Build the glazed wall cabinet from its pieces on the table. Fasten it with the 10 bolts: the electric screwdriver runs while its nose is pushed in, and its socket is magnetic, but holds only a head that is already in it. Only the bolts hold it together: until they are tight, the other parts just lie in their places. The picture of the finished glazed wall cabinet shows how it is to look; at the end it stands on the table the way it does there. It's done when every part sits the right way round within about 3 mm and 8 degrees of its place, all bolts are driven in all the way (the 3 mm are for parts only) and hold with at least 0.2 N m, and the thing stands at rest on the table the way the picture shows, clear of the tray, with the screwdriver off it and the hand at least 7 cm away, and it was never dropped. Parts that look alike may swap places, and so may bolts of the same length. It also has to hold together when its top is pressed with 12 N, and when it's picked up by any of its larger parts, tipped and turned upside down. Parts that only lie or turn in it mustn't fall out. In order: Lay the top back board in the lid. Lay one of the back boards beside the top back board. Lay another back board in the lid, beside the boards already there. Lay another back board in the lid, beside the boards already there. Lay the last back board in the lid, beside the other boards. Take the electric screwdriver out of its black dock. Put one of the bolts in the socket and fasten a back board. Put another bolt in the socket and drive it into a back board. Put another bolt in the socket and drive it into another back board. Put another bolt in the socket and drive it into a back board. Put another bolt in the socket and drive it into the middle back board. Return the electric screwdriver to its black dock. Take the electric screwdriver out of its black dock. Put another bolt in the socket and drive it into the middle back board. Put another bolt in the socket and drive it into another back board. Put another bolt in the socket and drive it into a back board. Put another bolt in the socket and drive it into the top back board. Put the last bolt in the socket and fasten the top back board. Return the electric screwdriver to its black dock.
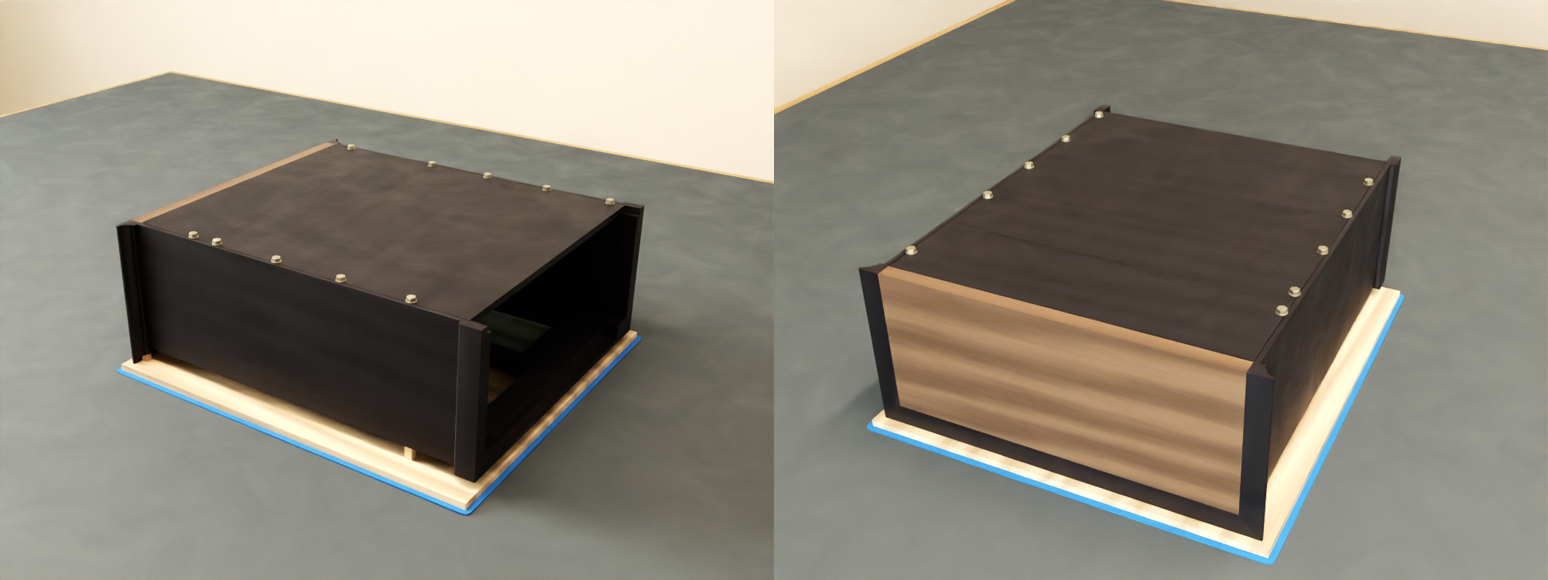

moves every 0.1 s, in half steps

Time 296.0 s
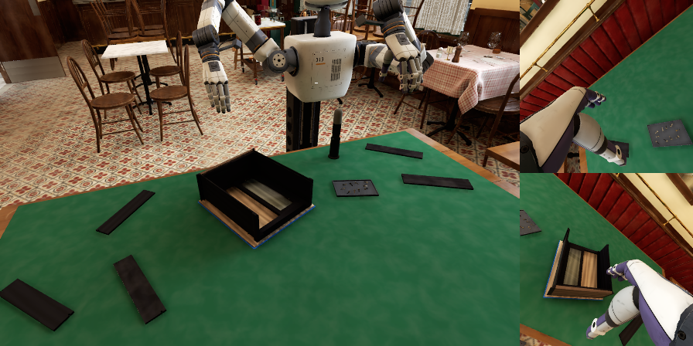C533 R464591505500600500530500404096t515488623i521606624m504606625r487607622l472604602e458519605 L598572480500600500470500595096t515512623i521394624m504394625r487393622l472396602e642576544

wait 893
Lr500504501
Li501500500m501500500r500524499l501512505
Li502500500m502500500r501558481l504543504
Li502500500r502559455l507563480
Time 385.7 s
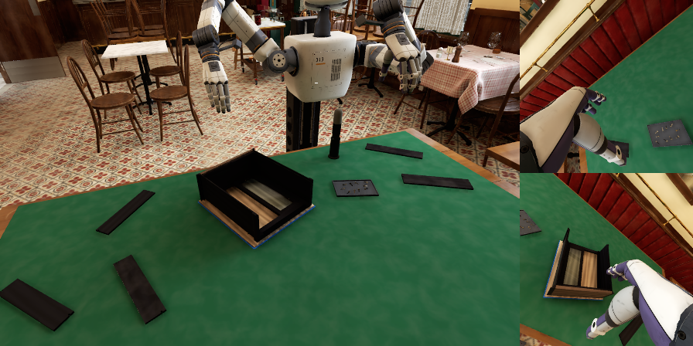C533 R464591505500600500530500404096t515488623i521606624m504606625r487607622l472604602e458519605 L598572480500600500470500595096t515512623i522395624m505394625r487423620l473413608e642576544

Lr503538450l506550456
Lr502511468l503522458
Ll500502476
Ll500499494
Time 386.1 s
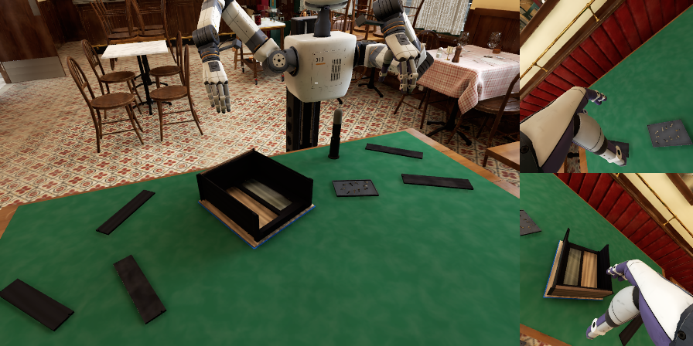C533 R464591505500600500530500404096t515488623i521606624m504606625r487607622l472604602e458519605 L598572480500600500470500595096t515512623i523394624m506394625r490461571l479462563e642576544

Lr500499495l500499496
hold
hold
hold
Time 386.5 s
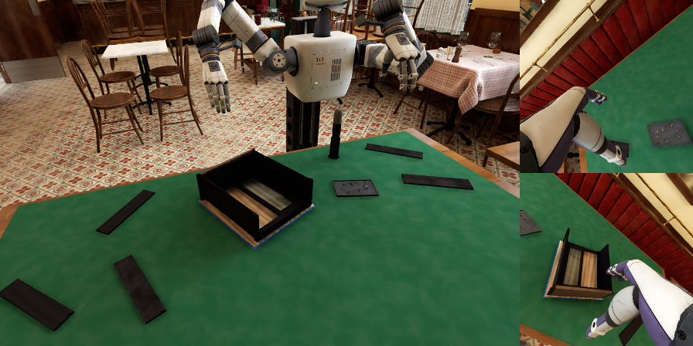C533 R464591505500600500530500404096t515488623i521606624m504606625r487607622l472604602e458519605 L598572480500600500470500595096t515512623i523394624m506394625r490460566l478461560e642576544

Rr500498500
Ri501500500m501500500r500475500l501490505
Ri502500500m502500500r501445484l504460505
Ri502500500r502441459l507438483
Rr502462446l506448457
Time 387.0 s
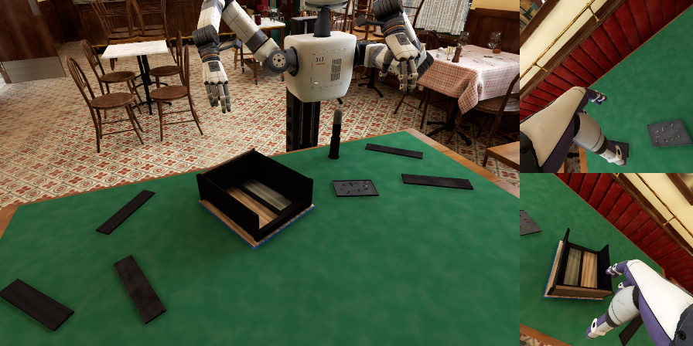C533 R464591505500600500529500404096t515488623i523605624m506606625r488552605l476562606e458519605 L598572480500600500470500595096t515512623i523394624m506394625r490460566l478461560e642576544

Rr501487462l503476456
Rr501499484l500498473
Rl500500493
Rr500500499l501500498
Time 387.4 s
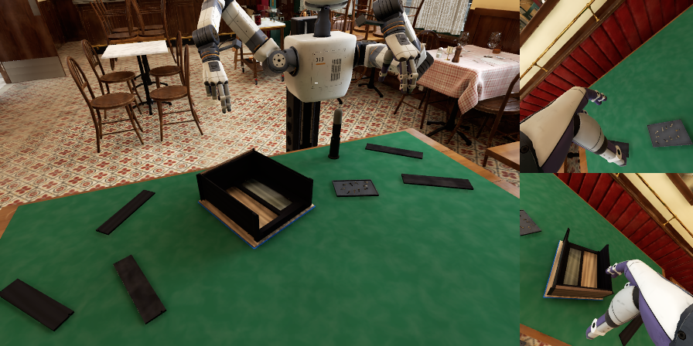C533 R464591505500600500530500404096t515488623i523606624m506606625r490540567l479538562e458519605 L598572480500600500470500595096t515512623i523394624m506394625r490460566l478461560e642576544

Rr500500499l501500498
Rl501500498
Rl500500499
R503500497498498499500
R514500488495494496500
R529502473489488495500e486512485
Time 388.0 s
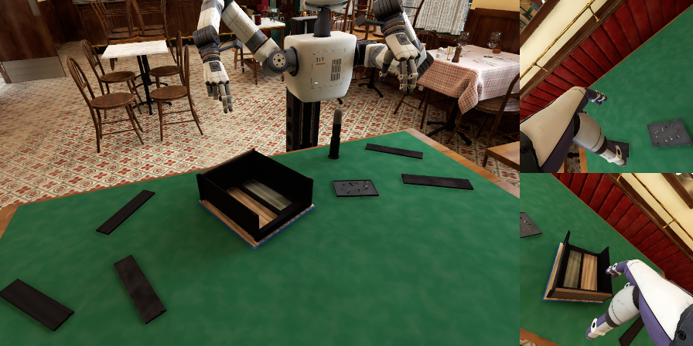C533 R466591503502600498532497405096t515488623i523606624m506606625r490540566l479538560e457519605 L598572481500600500470500595096t515512623i523394624m506394625r490460566l478461560e642576544

R544502459482482490500e478516477
R561500445474478488500e469524470
R574494435467476484500e459536464
R582490429462476482500e455548457
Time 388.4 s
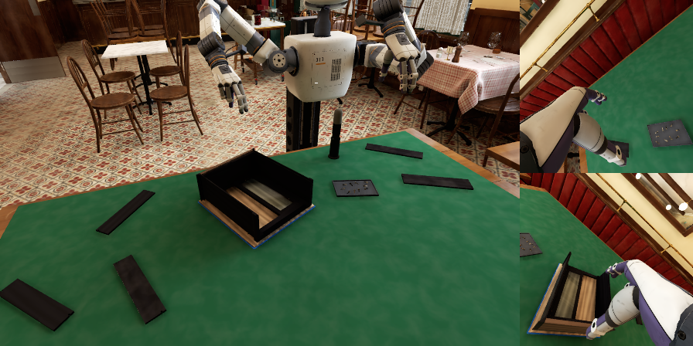C533 R479590491512597480545477414096t515488623i523606624m506606625r490540566l479538560e452524599 L598572480500600500470500595096t515512623i523394624m506394625r490460566l478461560e642576544

R585484426456478480500e450558451
R586478424454482480500e449568447
R582474425455490478500e449576442
R572474428456498478500
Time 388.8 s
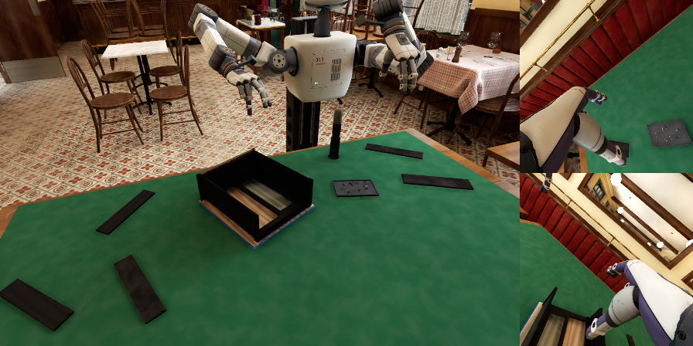C533 R496585475528584454548446430096t515488623i523606624m506606625r490540566l479538560e442536588 L598572480500600500470500595096t515512623i523394624m506394625r490460566l478461560e642576544

R562478433460506481500
R552486440469512484500e465600437
R542498450479516487500
R538514457490518493500e478614437
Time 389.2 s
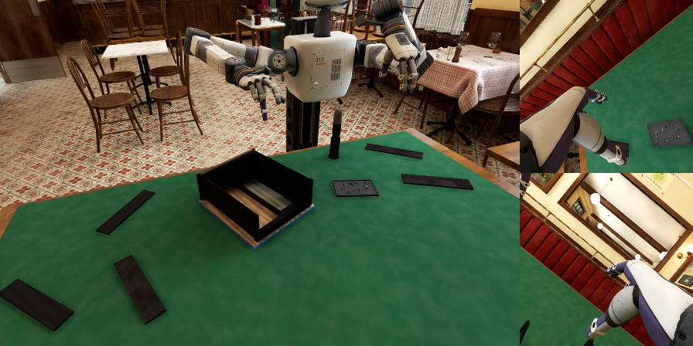C533 R506583464531571437536430438096t515488623i523606624m506606625r490540566l479538560e435554577 L598572481500600500470500595096t515512623i523394624m506394625r490460566l478461560e642576544

R533528468499516498500e485616441
R531538482508512500500e495610448
R533544495513506504500
R536548507519498506500e508594461
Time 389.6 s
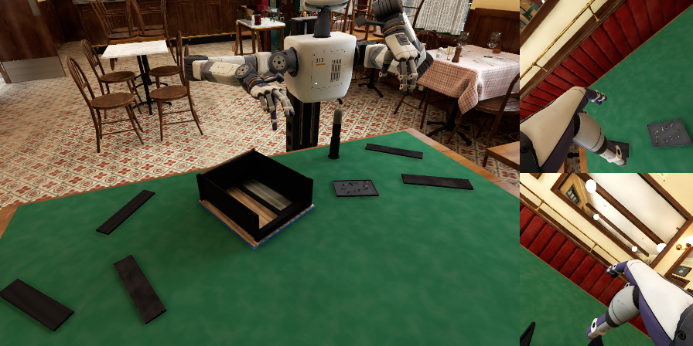C533 R513591461526576440532435432096t515488623i523606624m506606625r490540566l479538560e434576566 L598572480500600500470500596096t515512623i523394624m506394625r490460566l478461560e642576544

R535548515520494508500
R536544519519490508500
R533540523517486507500e515562477
R528530523515486507500e514552481
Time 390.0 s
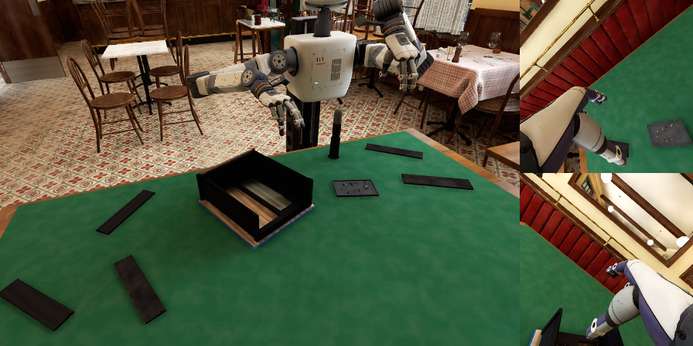C533 R519599465526583451540444427096t515488623i523606624m506606625r490540566l479538560e436591560 L598572480500600500470500595096t515512623i523394624m506394625r490460566l478461560e642576544

R523524522511488505500e512542487
R514514515507492504500
R508508509
R503502503502498501500e503508497
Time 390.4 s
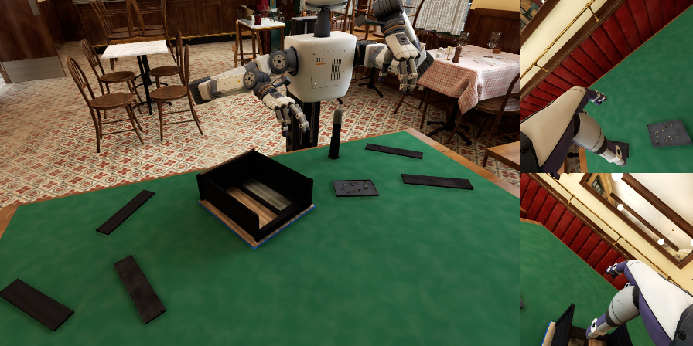C533 R522603468527587458546450427096t515488623i523606624m506606625r490540566l479538560e438597558 L598572480500600500470500596096t515512623i523394624m506394625r490460566l478461560e642576544

hold
hold
hold
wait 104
R500504500 L500502500
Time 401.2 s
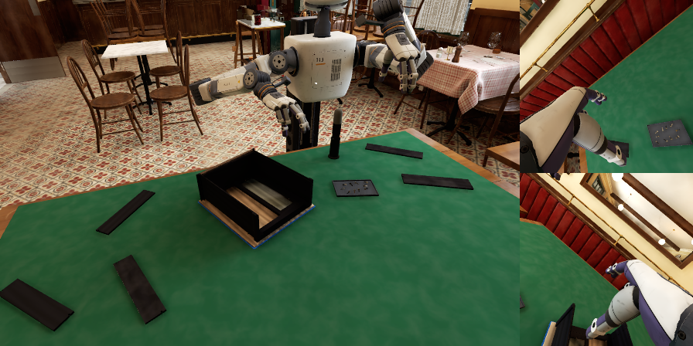C533 R522603468527587458546450427096t515488623i523606624m506606625r490540566l479538560e438598558 L598572480500600500470500595096t515512623i523394624m506394625r490460566l478461560e642576544

R500516500e500514500 L500514500
R500532500e500532500 L500532500
R500548500e500550500 L500548500
R501554498e500556500 L501554498
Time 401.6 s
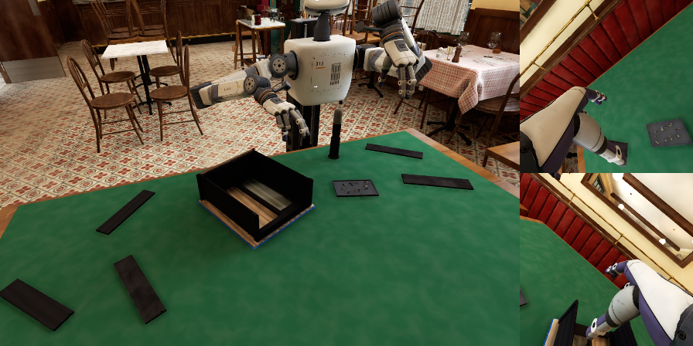C533 R522608468527587458546450427096t515488623i523606624m506606625r490540566l479538560e438603558 L598578481500600500470500596096t515512623i523394624m506394625r490460566l478461560e642581544

R500554500e500556500 L500554500
R500544500e500548500 L500544500
R500528500 L500528500
R500512500
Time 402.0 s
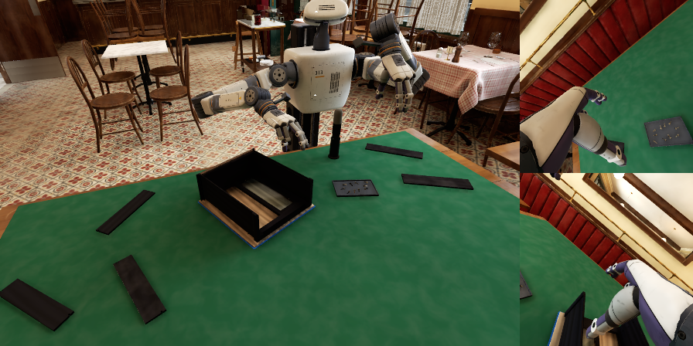C533 R522617468527587458546450427096t515488623i523606624m506606625r490540566l479538560e438612558 L598587480500600500470500595096t515512623i523394624m506394625r490460566l478461560e642590544

hold
hold
L500502500
hold
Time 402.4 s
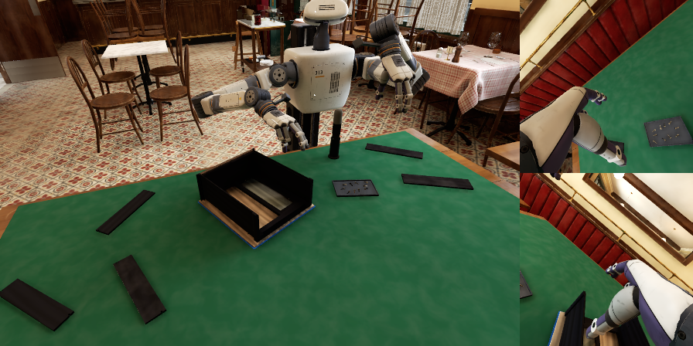C533 R522618468527587458546450427096t515488623i523606624m506606625r490540566l479538560e438612558 L598587480500600500470500596096t515512623i523394624m506394625r490460566l478461560e642590544

hold
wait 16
Lt500499500i501501500m500501500
L508510500500502500500t500488501i501515501m500512500
L523526501500506500500i500515501e539510510
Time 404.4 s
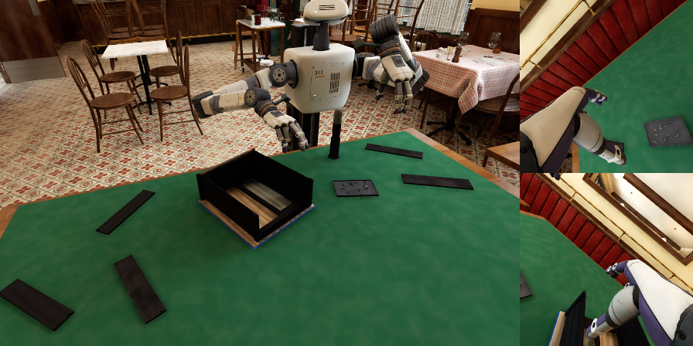C533 R522618468527587458546450427096t515488623i523606624m506606625r490540566l479538560e438612558 L598588480500600500471500596096t515509624i524399625m506397625r490460566l478461560e642591544

Re500500500 L542548500500510500500t500487501m500512500e571514522
L556566502500514500500t500496500m500505500e593514532
Re501508498 L563578505500516500500m500501500e593530539
L567580506502518501500t500493500i500504500m500503500r500500499l501500499
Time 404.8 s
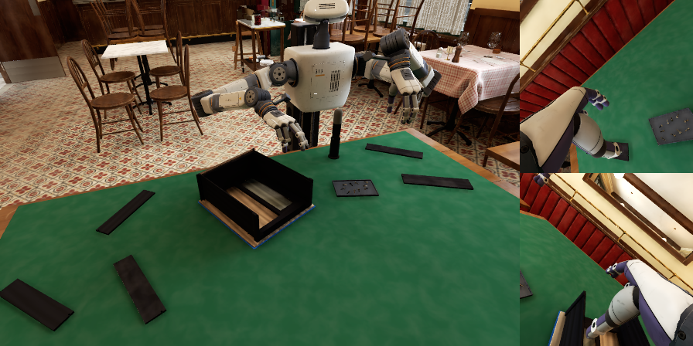C533 R522618468527587458546450426096t515488623i523606624m506606625r490540566l479538560e438611558 L606597481501600499478501597074t515498624i523410625m506408625r490460566l478461560e658594550

L568586504502520501500t500486500i500507500m500506499r500500497l501500497
L569582500499520502500t500484500i500508500m500508499
L570584505499518502500t500504500i500497500m500499500r500500501l500500501
L571584507500518500500l500500502
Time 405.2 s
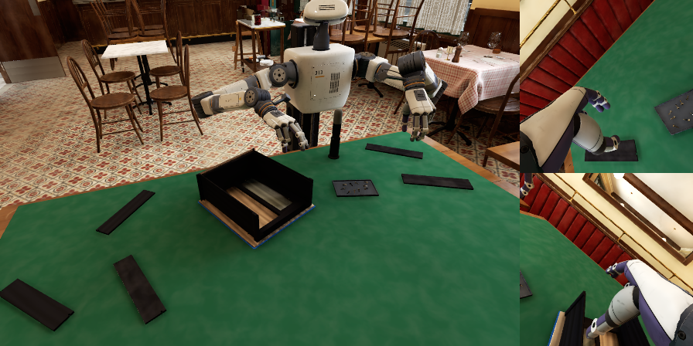C533 R522618468527587458546450427096t515488623i523606624m506606625r490540566l479538560e438612558 L620614481500600500491500600054t515485625i523417625m506414624r490460563l479461557e672607559

L569584506500518500500
L568586504500518500500l500500501
L565586505500518500500
L567586506500520500500
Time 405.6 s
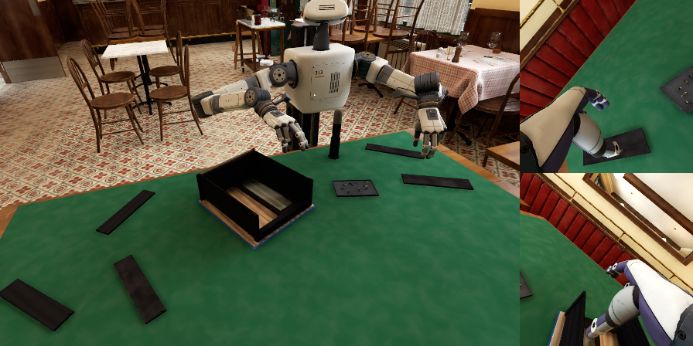C533 R522618468527587458546450427096t515488623i523606624m506606625r490540566l479538560e438612558 L635633483500600500505500600071t515496625i523411625m506410625r490460566l479461559e681617570

L567584506500520500500
L567582506500518500500
L563576505500516500500
L555570504500514500500
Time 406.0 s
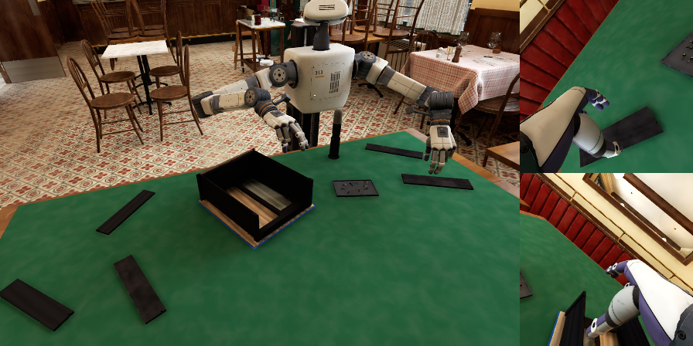C533 R522618468527587458546450427096t515488623i523606624m506606625r490540566l479538560e438612558 L649650484500600500518500598071t515496625i523410625m506410625r490460566l479461559e686624580

L537560503500510500500
L516550501
L504532499
hold
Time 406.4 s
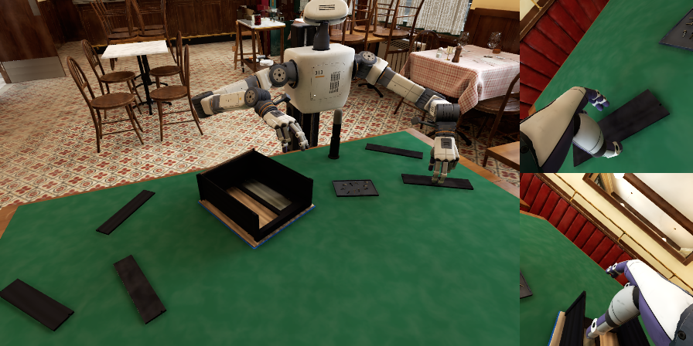C533 R522618468527587458546450427096t515488623i523606624m506606625r490540566l479538560e438612558 L653660484500600500523500597071t515496625i523410625m506410625r490460566l479461559e687628583

L500504500
hold
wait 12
L500504500
L500510500
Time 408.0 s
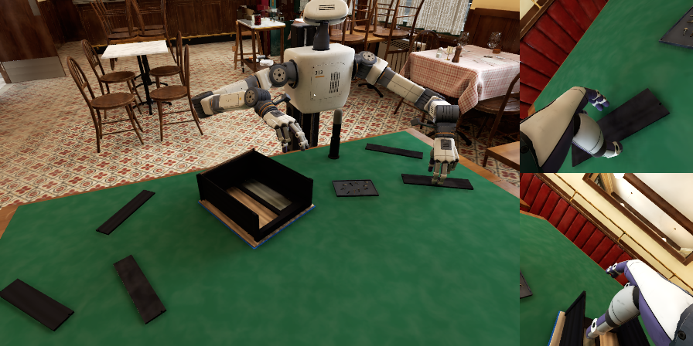C533 R522618468527587458546450427096t515488623i523606624m506606625r490540566l479538560e438612558 L654661484500600500522500597071t515496625i523410625m506410625r490460566l479461559e687628583

L501514498
L501514498499502502500
L500512500
L500512500
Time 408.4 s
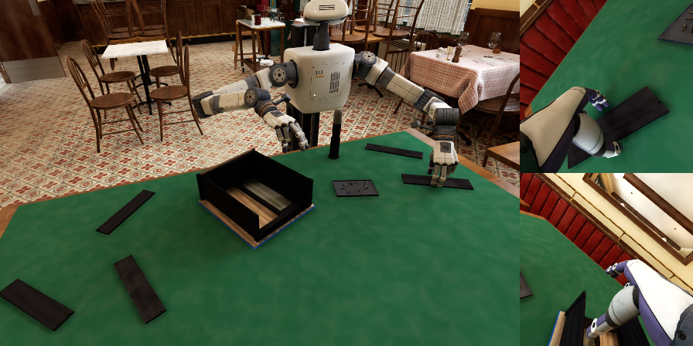C533 R522618468527587458546450427096t515488623i523606624m506606625r490540566l479538560e438612558 L654663484499600500523500597071t515496625i523410625m506410625r490460566l479461559e687629584

L500512500
L500514500
L499514502
L500500500
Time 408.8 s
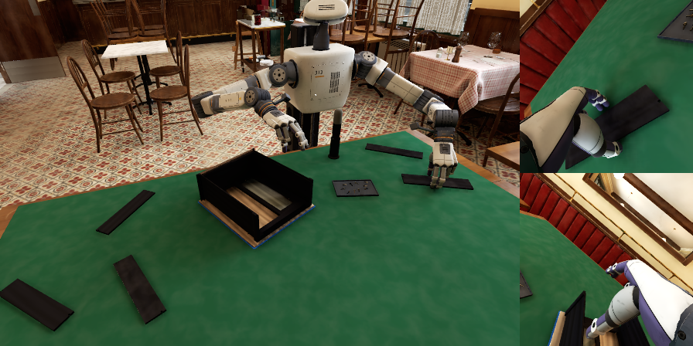C533 R522618468527587458546450427096t515488623i523606624m506606625r490540566l479538560e438612558 L653665484500600499523501597071t515496624i523410625m506410625r490460566l479461559e686630584

hold
Lm501501501
hold
hold
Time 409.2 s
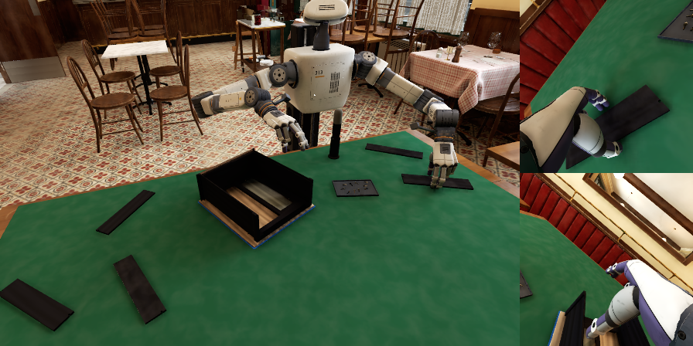C533 R522618468527587458546450427096t515488623i523606624m506606625r490540566l479538560e438612558 L654664484499600500523501597071t515496625i523410625m506410626r490460566l479461560e686630584

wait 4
Lt500496500i500505500m500505500
hold
Lt500496500i500505500
Lt500496500i500505500m500505500
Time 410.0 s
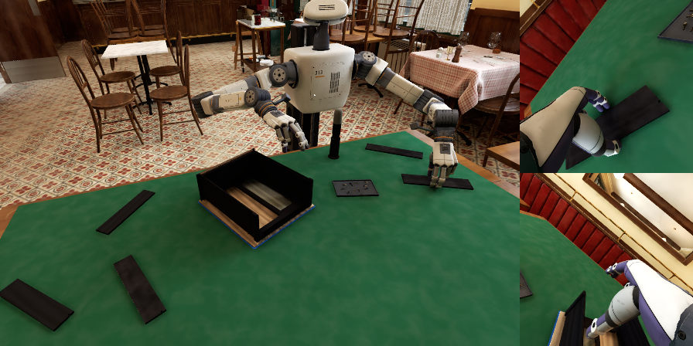C533 R522618468527587458546450427096t515488623i523606624m506606625r490540566l479538560e438612558 L653664484499600500523501597063t515492625i523416625m506413626r490460566l479461559e686630584

Lt500496500i500505500m500505500
Lt500496500i500505500
Lt500502500i500505500m500505500
Li501500500m500505500
Li500499500m500505500
Lm500506500
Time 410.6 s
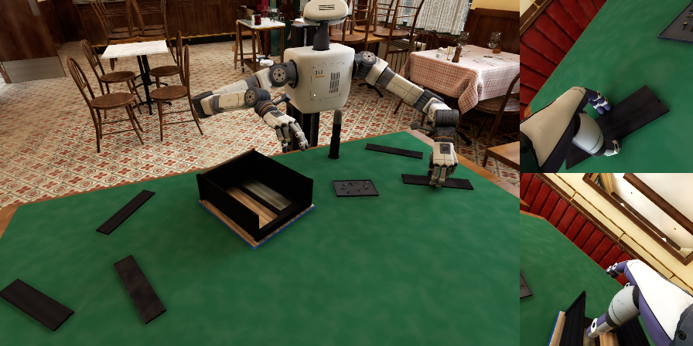C533 R522618468527587458546450427096t515488623i523606624m506606625r490540566l479538560e438612558 L653664484499600500523501597059t515492625i524419625m506418626r490460566l479461560e686630584

L501500502
Lt500498500i500501500m500502499
Lt500492500i500504500m500503499r500500499l500500499
Lt500491500m500503499r500500498l500500498
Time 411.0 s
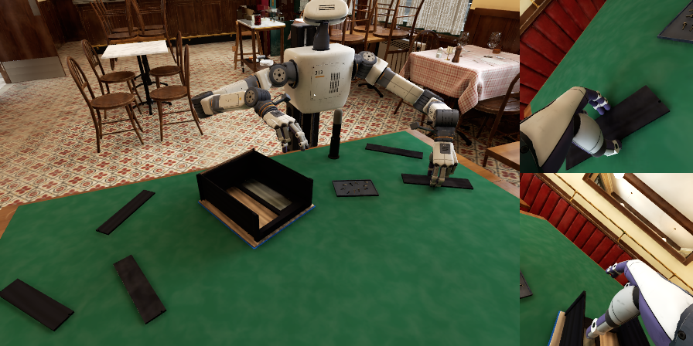C533 R522618468527587458546450427096t515488623i523606624m506606625r490540566l479538560e438612558 L654664484499600500523500597056t515492625i524420625m506421625r490460566l479461559e687630584

Li500504500m500504500
L501502498i500504499m500505499r500500498
Lt500493499i500504499m500505499l500499499
Lt500492499
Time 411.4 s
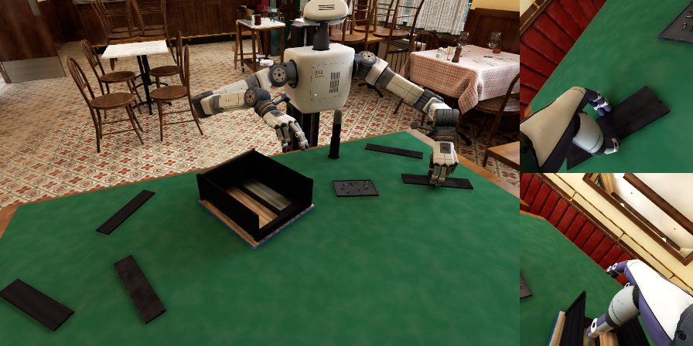C533 R522618468527587458546450427096t515488623i523606624m506606625r490540566l479538560e438612558 L654664484499600500523500597049t515488624i524424625m506424625r490460563l478461557e686630584

Lt500492499i500503500m500504499
Lt501493499i500504500m500505499r500499499l501500499
Lt501492499
Lt501491499i499504500m500506499r500499498e479538500
Lt501490499l500500499
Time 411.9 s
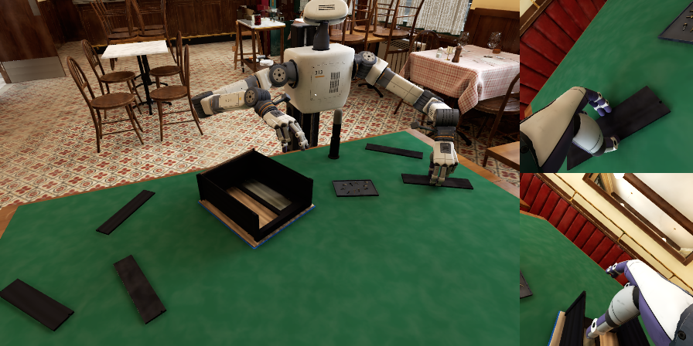C533 R522618468527587458546450427096t515488623i523606624m506606625r490540566l479538560e438612558 L654664484499600500523500597045t515485624i524426625m507424625r490459562l479460556e685632584

Lt501488499i499504500m500507499
Lt501487499
L500506500t501486498i500505499m500508498r499500499l500500499
L500504500t501485498
Lt501484498i499506499m499509498r500500498l500499499
Lt501483497
L500502500t501481497i499507499m499510498r500499499l500499499
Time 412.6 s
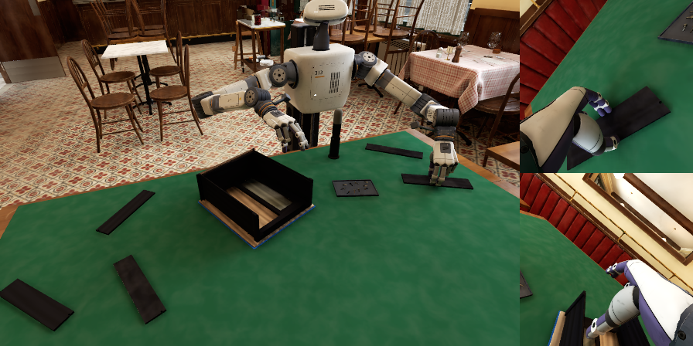C533 R522618468527587458546450427096t515488623i523606624m506606625r490540566l479538560e438612558 L654664484499600500523500597044t515485624i523427625m506424625r490459560l478460554e684634584

L500502500t502480496i499508498m500511497r500499499
Lt502479496
Lt502478496i499509498m500512497r500500499l501500499
Lt502477495i499510498
Lt502476495m500513496r500500499
Lt502474494i499511498l500500499
Lt502473494m500514496r500499499e492512500
Lt503472493i499512497
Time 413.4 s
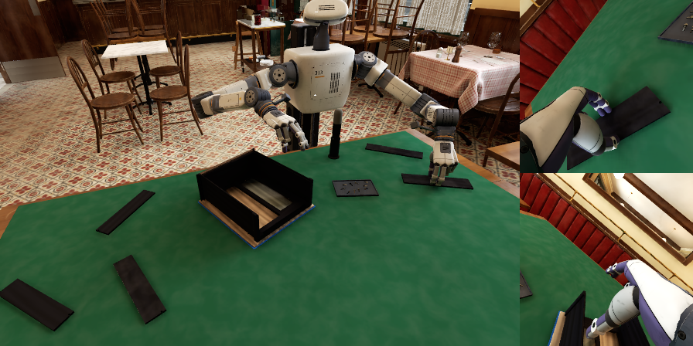C533 R522618468527587458546450427096t515488623i523606624m506606625r490540566l479538560e438612558 L654664484499600500523500597044t515484624i523427625m506424625r490458558l478459552e683635584

Lt503471493m499515495r499499499l500499499
Lt503470493i499513497
Lr500500499
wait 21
Re495476503
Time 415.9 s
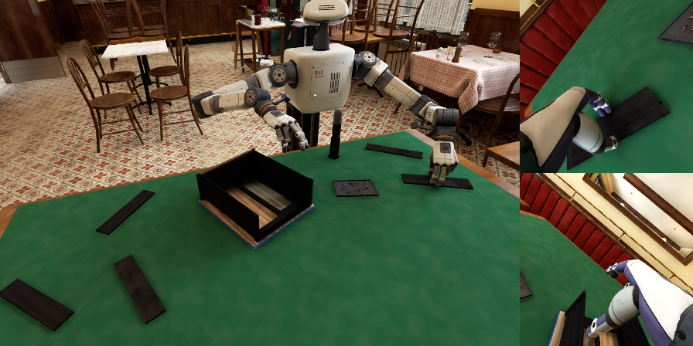C533 R522618468527587458546450427096t515488623i523606624m506606625r490540566l479538560e438612558 L654664484499600500523500597044t514484625i523427625m506424625r490457556l478458551e683636584

Re490458505
Re489452507
Re493462504
Re495470503
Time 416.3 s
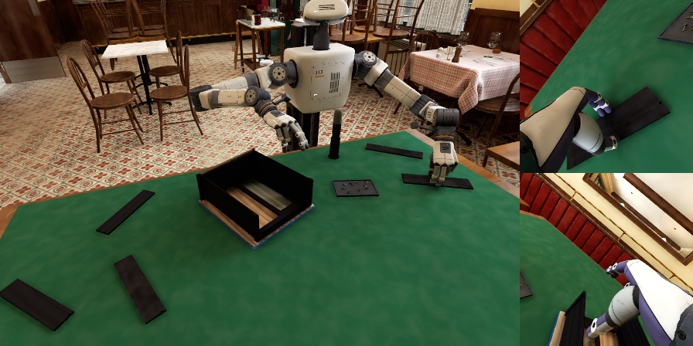C533 R523618468527587458546450427096t515488623i523606624m506606625r490540566l479538560e436604559 L654664484499600500523500597044t514484625i523427625m506424625r490457556l478458551e683636584

hold
hold
hold
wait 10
Rt500501500m500499500 L500498500
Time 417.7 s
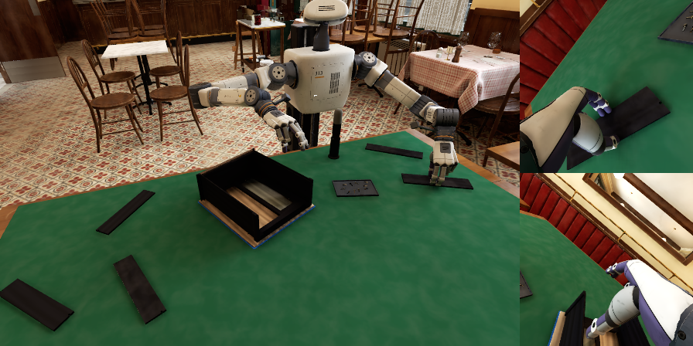C533 R522618468527587458546450427096t515488623i523606624m506606625r490540566l479538560e436602559 L654664484499600500523500597044t514484625i523427625m506424625r490457556l478458551e683636584

L500484500499500502500
L499466498500500506500
L501452498503500518500
L501450498508498530500
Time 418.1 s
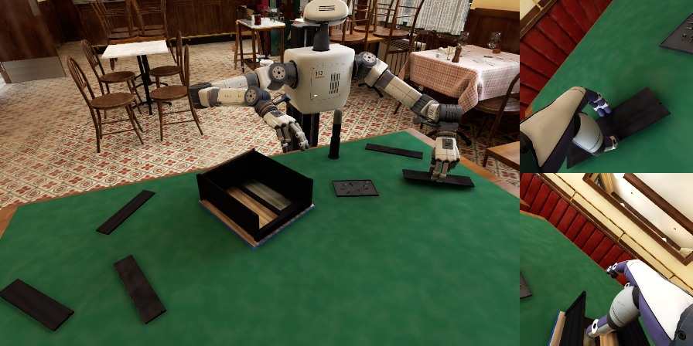C533 R522618468527587458546450427096t515489623i523606624m506605625r490540566l479538560e436602559 L653658484494600501523501597044t514484624i523427625m506424625r490457556l478458551e683634583

L502452501508498536500
L500454500507498538500
L499456502508500536500
R502498501502500499500t500510501i500493501m500494500 L498454501510500536500
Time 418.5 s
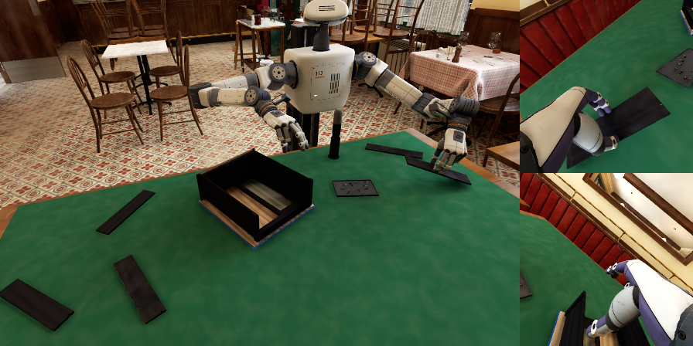C533 R523618468527587458546450427096t515489623i523606624m506605625r490540566l479538560e436602559 L652649484470595506522501598044t514484624i523427625m506424625r490457556l478458551e683633581

R508498500511496493500i500492501m500488500 L499452502509498538500
R516498503520494483500i501493501 L501452502509496538500
R522496505525492478500t500504500i501495500m500495500 L501452502508496536500
R525494506528492477500i500498500 L498450501508498536500
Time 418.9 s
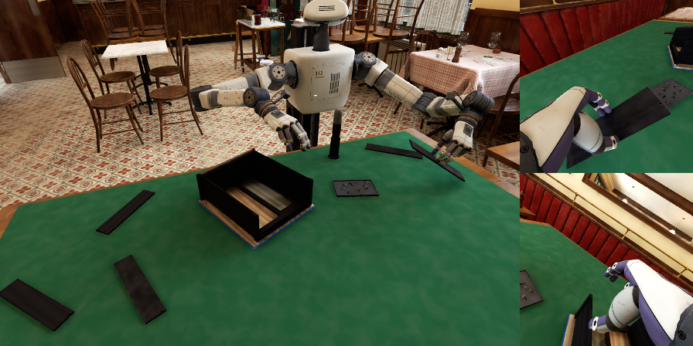C533 R526617469536588469544455423082t515499624i524596626m506594625r490540566l479538560e437605557 L651639485446583510520501598044t513484624i523427625m506424625r490457556l478458551e682631579

R525494506528492475500t500507501i500498500m500498500r500500499l500501499 L496450501508496536500
R527494506528490475500t500501500i500498500m500499500r500501500 L495450503507496538500
R529494507528490475500r500501500 L495448503507494538500
R530494505527492475500r500500501 L493448504505494537500
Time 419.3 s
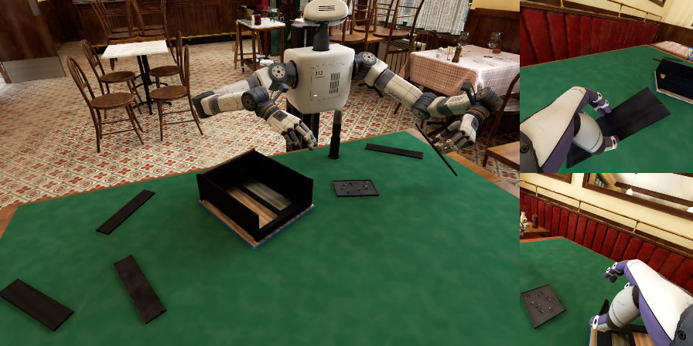C533 R532616471552585489543463417077t515502624i524593625m506593625r490541566l478539559e441611552 L650628485426566512517501599044t513484624i523427625m506424625r490457556l478458551e681631577

R530496503527492475500 L491446503506494535500
R532498506528492475500 L488444505506492535500e498504506
R534496506529492473500 L484442505505490537500
R535496509527494473500 L481440509505490537500
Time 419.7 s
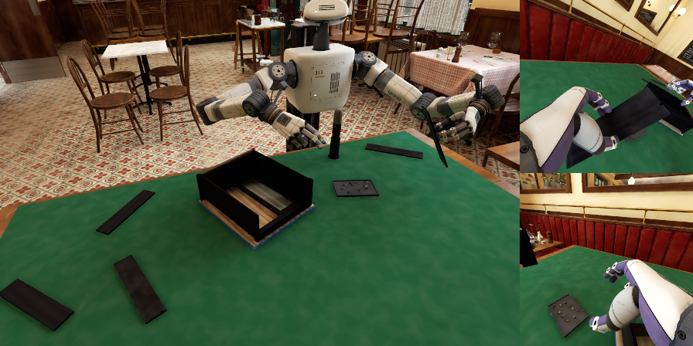C533 R538615473565576506542471414078t515501624i524593625m506593625r490540567l478539559e445616548 L647617486413549511512500599044t513484624i523427625m506424625r490457556l478458551e680632578

R537496509527494475500 L474436511503488537500
R537496509527494475500 L469430512502486534500
R541496510527494473500 L458428514500484534500
R545496512527496473500 L449428518500480534500
